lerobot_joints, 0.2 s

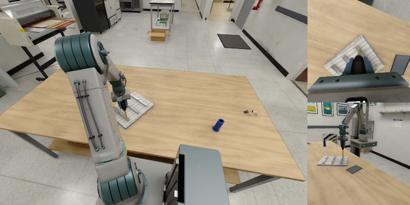R joints 60 29 -11 112 8 41 -11, 230 -432 166, -1 2 -100, 90 43 0, 29. Torso joints 532. Base. Head -80 47. Camera -62 70 784, 12 -67 -73, -98 -17 0
{"j1.pos": 59.7, "j2.pos": 29.5, "j3.pos": -11.1, "j4.pos": 111.6, "j5.pos": 8.1, "j6.pos": 40.7, "j7.pos": -10.9, "grip.pos": 27, "t1.pos": 532.4, "forward.pos": 0.0, "left.pos": 0.0, "turn_left.pos": 0.0, "pan.pos": -80.0, "tilt.pos": 46.8}

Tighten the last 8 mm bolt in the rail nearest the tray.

{"j1.pos": 58.7, "j2.pos": 29.3, "j3.pos": -11.3, "j4.pos": 108.8, "j5.pos": 7.9, "j6.pos": 43.6, "j7.pos": -9.7, "grip.pos": 18, "t1.pos": 532.6, "forward.pos": -0.1, "left.pos": -0.2, "turn_left.pos": 0.0, "pan.pos": -79.9, "tilt.pos": 46.8}
